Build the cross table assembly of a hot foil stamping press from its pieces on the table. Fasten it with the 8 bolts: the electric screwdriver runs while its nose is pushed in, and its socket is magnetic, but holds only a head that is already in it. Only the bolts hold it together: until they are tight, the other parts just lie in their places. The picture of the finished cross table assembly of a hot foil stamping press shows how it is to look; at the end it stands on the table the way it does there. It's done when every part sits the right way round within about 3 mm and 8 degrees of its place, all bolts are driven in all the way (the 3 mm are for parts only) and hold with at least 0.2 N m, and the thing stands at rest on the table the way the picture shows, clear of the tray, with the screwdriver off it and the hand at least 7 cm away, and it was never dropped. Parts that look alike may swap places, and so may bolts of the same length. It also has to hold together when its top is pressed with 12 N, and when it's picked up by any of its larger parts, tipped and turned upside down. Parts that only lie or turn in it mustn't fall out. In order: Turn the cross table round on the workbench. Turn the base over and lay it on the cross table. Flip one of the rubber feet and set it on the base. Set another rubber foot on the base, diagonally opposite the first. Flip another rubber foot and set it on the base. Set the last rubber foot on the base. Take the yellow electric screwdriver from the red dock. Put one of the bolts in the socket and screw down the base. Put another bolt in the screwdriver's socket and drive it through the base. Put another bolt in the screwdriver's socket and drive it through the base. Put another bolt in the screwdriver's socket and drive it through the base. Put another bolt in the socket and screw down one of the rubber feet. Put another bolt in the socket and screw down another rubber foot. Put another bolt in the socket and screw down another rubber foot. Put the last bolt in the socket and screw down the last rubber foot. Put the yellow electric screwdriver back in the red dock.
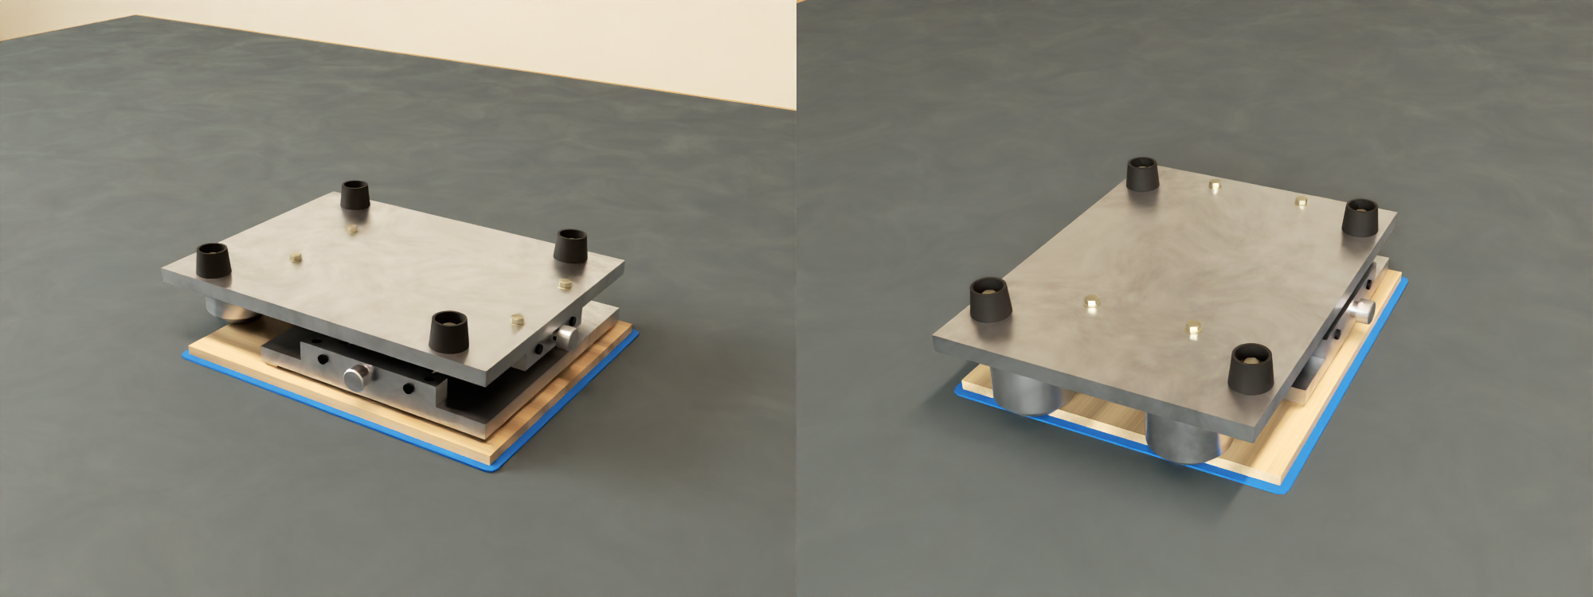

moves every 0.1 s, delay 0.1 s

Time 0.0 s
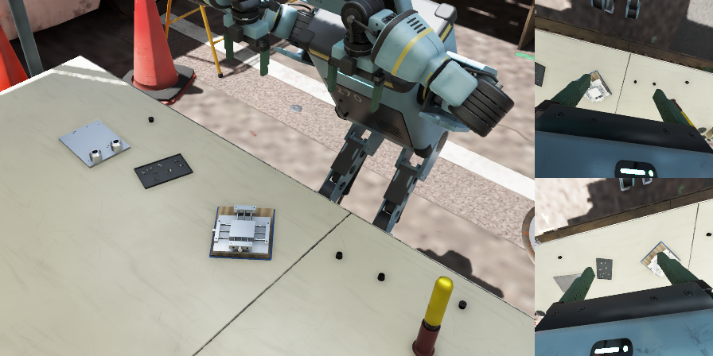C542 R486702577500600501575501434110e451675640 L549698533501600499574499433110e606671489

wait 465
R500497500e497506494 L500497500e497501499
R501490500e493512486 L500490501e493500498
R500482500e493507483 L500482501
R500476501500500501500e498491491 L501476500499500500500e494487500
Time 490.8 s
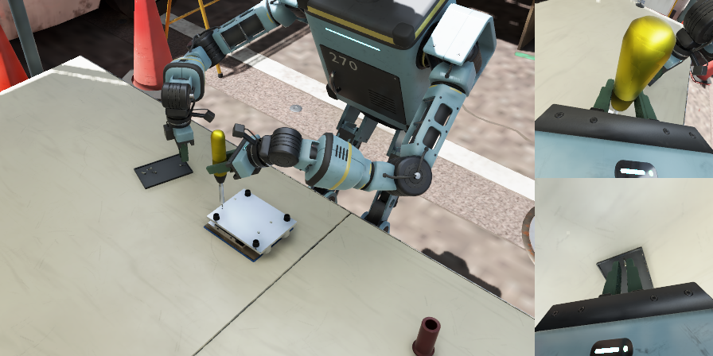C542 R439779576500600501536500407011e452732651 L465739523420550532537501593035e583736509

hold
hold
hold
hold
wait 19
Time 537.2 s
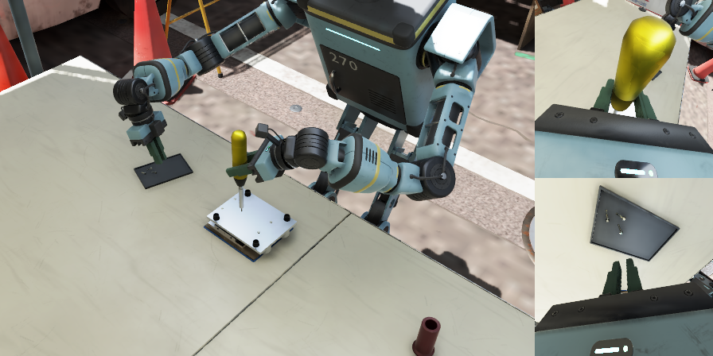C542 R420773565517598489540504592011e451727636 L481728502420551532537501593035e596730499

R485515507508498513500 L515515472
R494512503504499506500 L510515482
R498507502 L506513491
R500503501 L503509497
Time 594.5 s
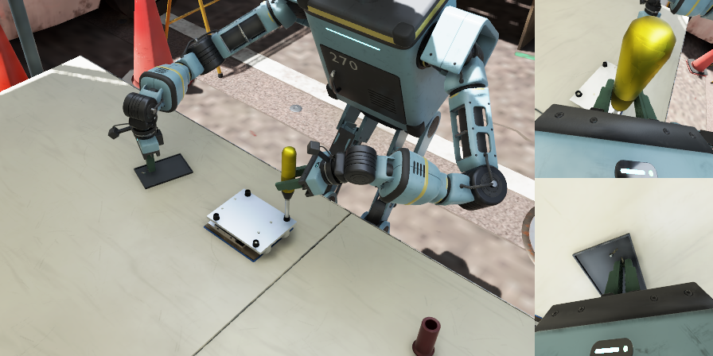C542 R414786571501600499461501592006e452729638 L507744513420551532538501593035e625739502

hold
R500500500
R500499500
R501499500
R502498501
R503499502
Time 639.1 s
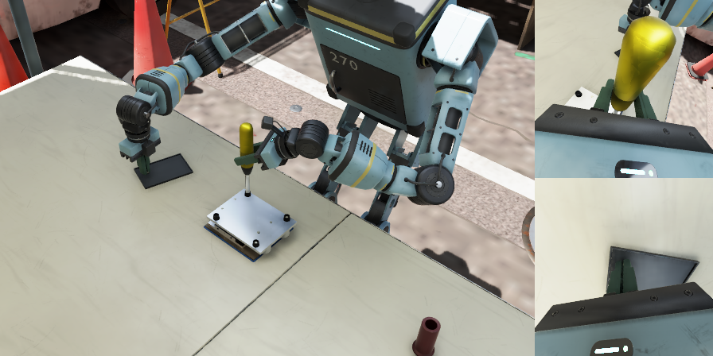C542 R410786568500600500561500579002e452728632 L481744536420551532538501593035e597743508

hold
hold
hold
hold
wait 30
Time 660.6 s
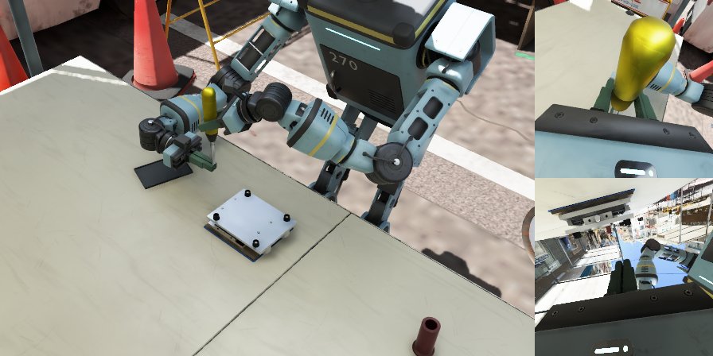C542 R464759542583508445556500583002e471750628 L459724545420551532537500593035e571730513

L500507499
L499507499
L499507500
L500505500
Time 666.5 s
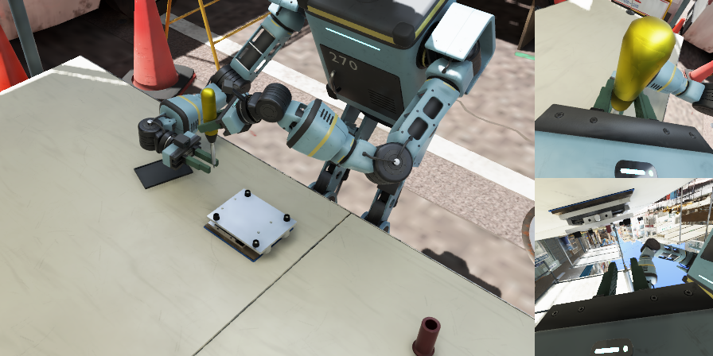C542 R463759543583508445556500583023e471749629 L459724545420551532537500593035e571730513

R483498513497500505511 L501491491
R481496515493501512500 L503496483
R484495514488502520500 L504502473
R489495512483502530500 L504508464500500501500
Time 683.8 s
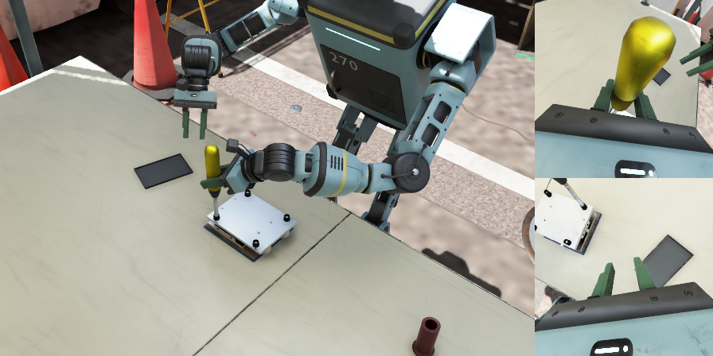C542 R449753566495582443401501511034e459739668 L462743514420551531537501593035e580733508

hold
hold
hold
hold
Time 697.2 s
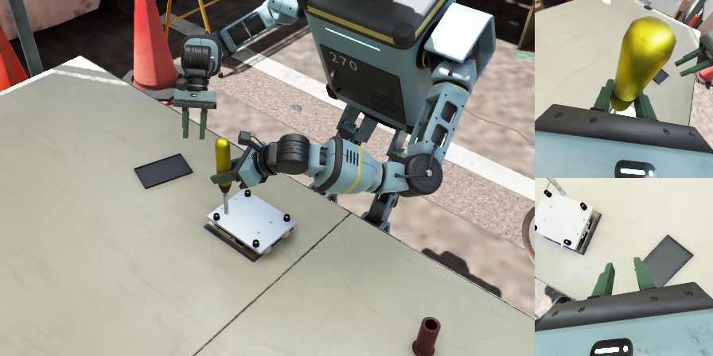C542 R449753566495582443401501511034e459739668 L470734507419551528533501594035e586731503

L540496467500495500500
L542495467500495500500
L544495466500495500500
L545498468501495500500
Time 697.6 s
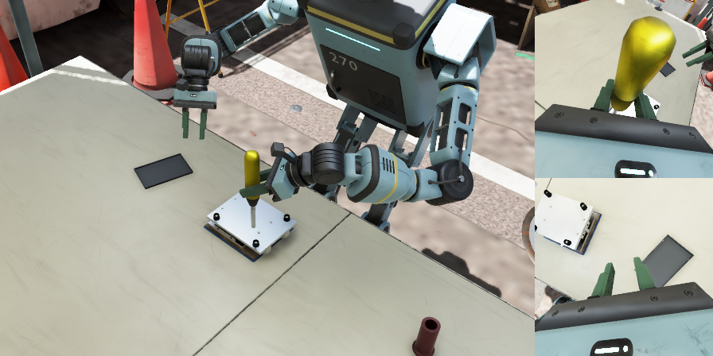C542 R449753566495582443401501511034e459739668 L490732492417552521525501597035e607731497

L544498467500495500500
L542496467500495500500
L540494467500495500500
L539494466500494500500
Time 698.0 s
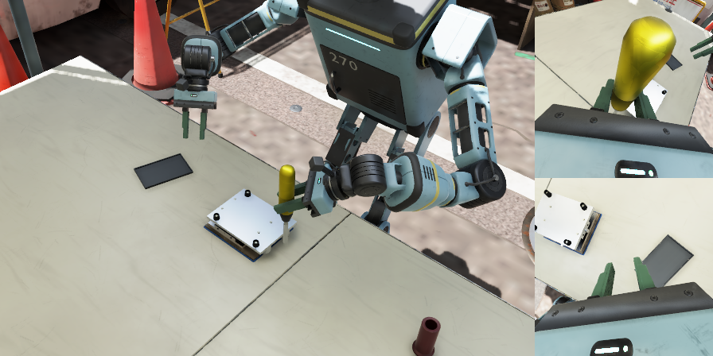C542 R449753566495582443401501511034e459739668 L509731477416552514517501598035e624729495

L540495466500495500500
L543496465500495500500
L543496465500495500500
L541496467500494500500
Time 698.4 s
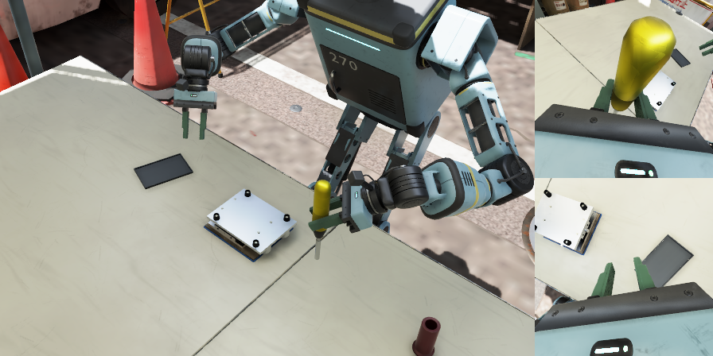C542 R449753566495582443401501511034e459739668 L525730465415551509511501599035e635726495

L540496468500494500500
L539497468500495500500
L541496467500495500500
L542495467500495500500
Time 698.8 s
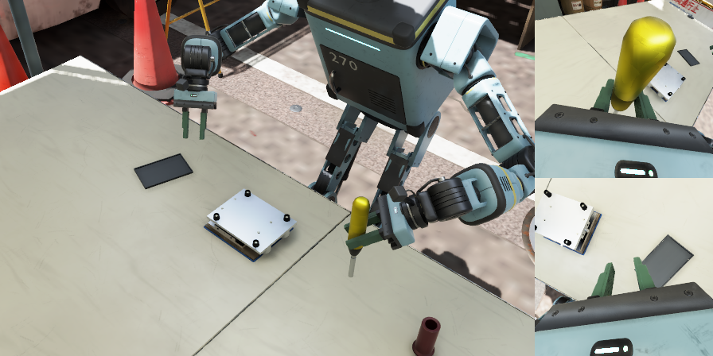C542 R449753566495582443401501511034e459739668 L543728451414551502503501600035e646722497

L542493467500494500500
L542493467500494500500
L542494467500495500500
L543496467500495501500
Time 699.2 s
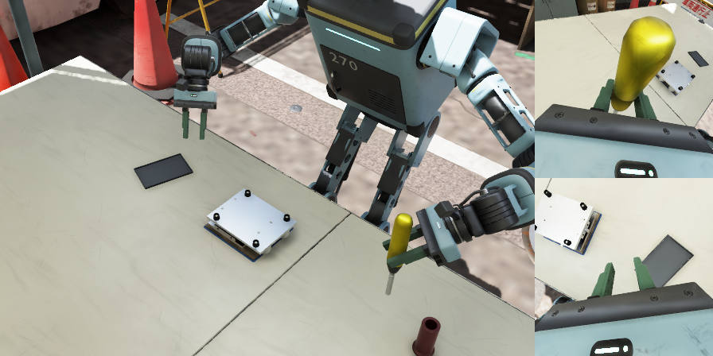C542 R449753566495582443401501511034e459739668 L561726437414551495494501600035e654717499

L539499470500495501500
L534501474500495500500
L524505482
L515506489500498500500
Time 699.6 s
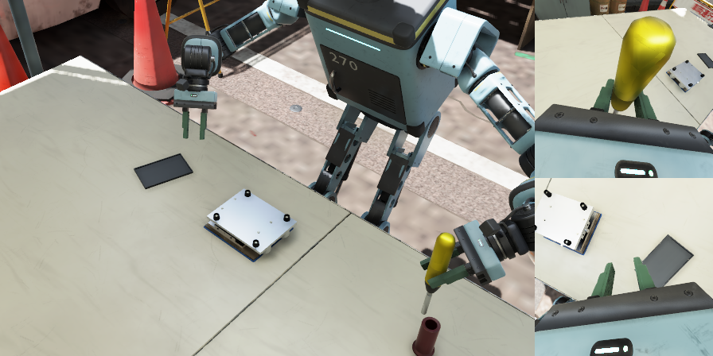C542 R449753566495582443401501511034e459739668 L577726425414551489487500599035e658714499

L506507495
L502506499
L500504501
hold
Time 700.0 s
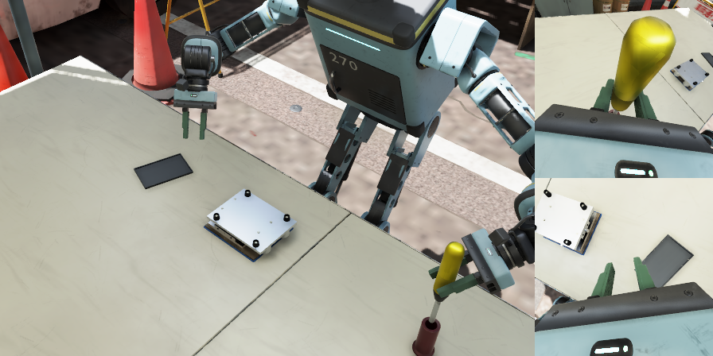C542 R449753566495582443401501511034e459739668 L580729423415551488486500599035e658715499

hold
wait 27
L500501500
L501504500499499500500
L501508500
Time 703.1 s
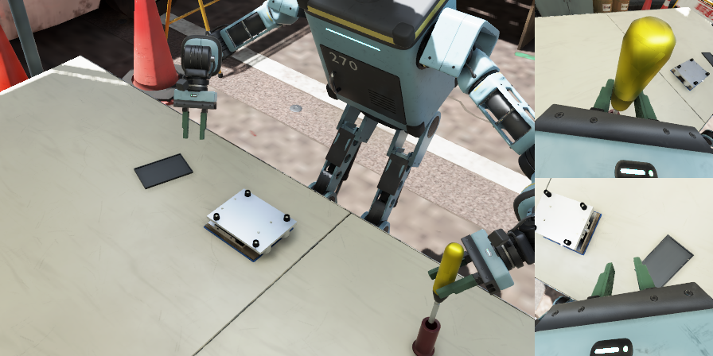C542 R449753566495582443401501511034e459739668 L580730423415551488486501599035e658715499

L501511501
L501516501
L500520500
L500523499
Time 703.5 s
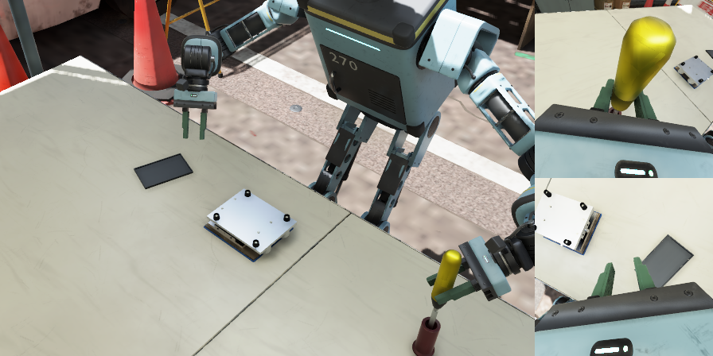C542 R449753566495582443401501511034e459739668 L580737423415551487486501599035e658718501

L500524499
L500523500
L500521501
L500518501
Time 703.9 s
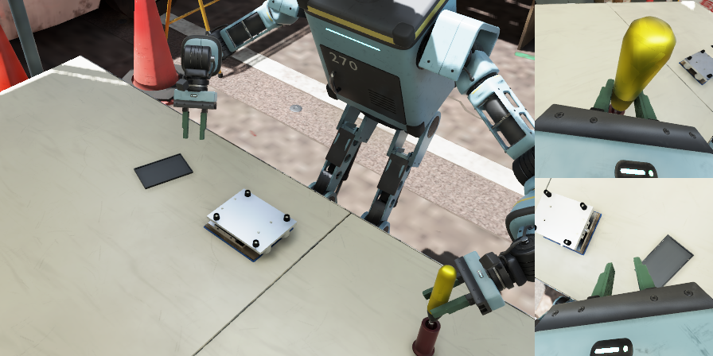C542 R449753566495582443401501511034e459739668 L580748423415551487486501599035e656722502

L500514500
L500511500
L501508500
L501505500
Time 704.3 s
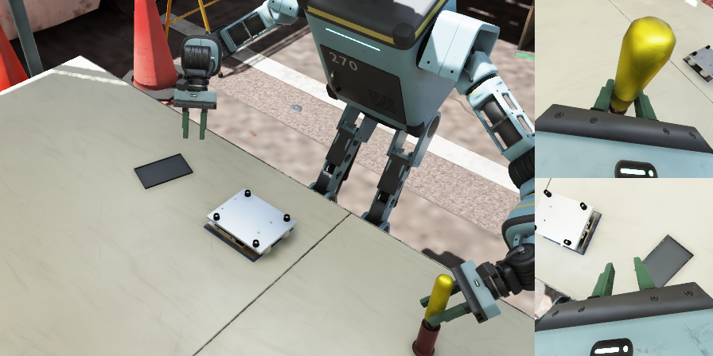C542 R449753565495582443401501511034e459739668 L580753422415551487486501599035e655725502

L500502500
L500501500
hold
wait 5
L499502500500500500527
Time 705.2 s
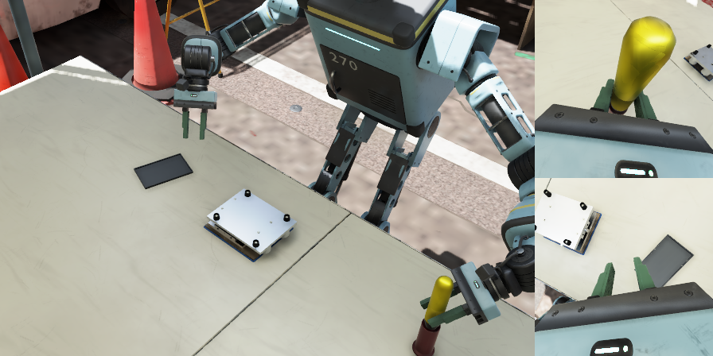C542 R449753566495582443401501511034e459739668 L580754423415550487486501599035e655725502

hold
hold
hold
L502498500
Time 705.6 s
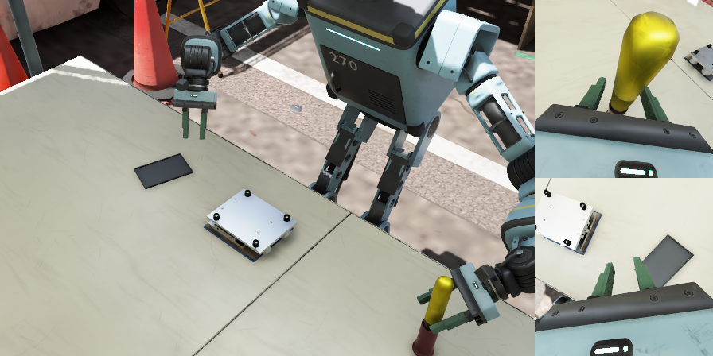C542 R449753566495582443401501511034e459739668 L580754422415550487485501599062e655725502

L506496501
L511493502
L519489503
L523487504
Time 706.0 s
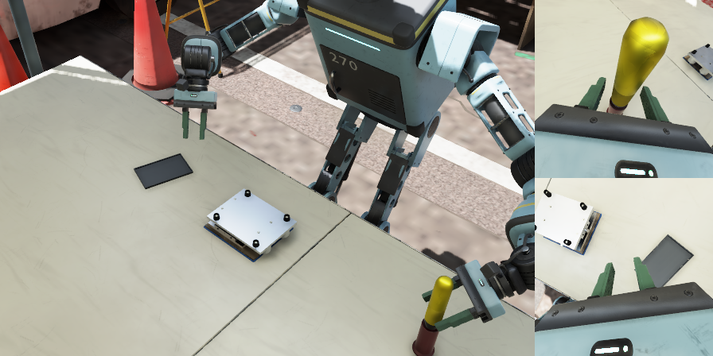C542 R449753566495582443401501511034e459739668 L583752423415550487485501599062e657724503

L520488504
L513492503
L506496501
hold
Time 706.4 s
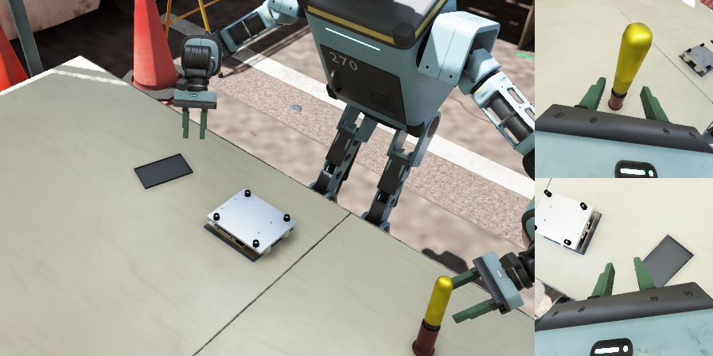C542 R449753566495582443401501511034e459739668 L591748425415550487485501599062e663720505

hold
hold
hold
hold
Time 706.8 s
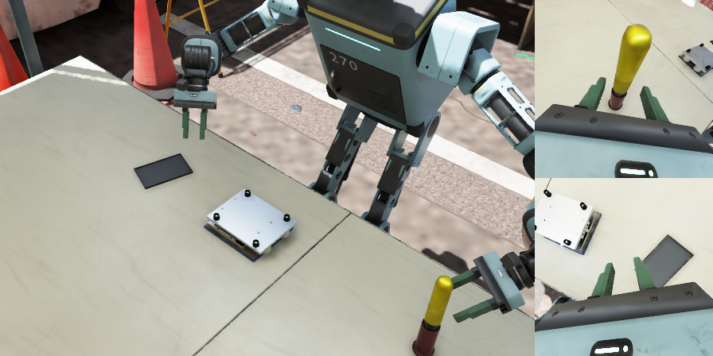C542 R449753566495582443401501511034e459739668 L591747425415550487485501599062e664720505

hold
hold
hold
hold
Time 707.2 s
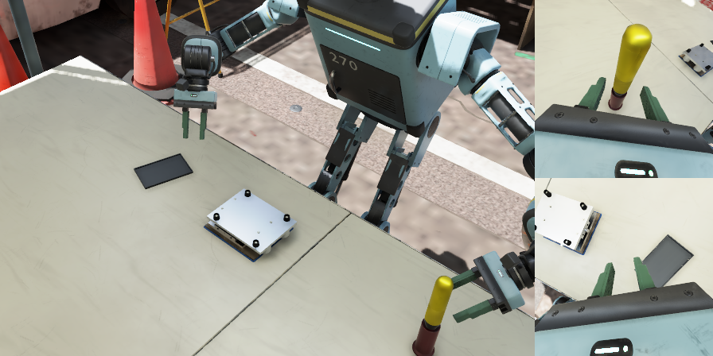C542 R449753566495582443401501511034e459739668 L591748425415550487485501599062e664720505

done
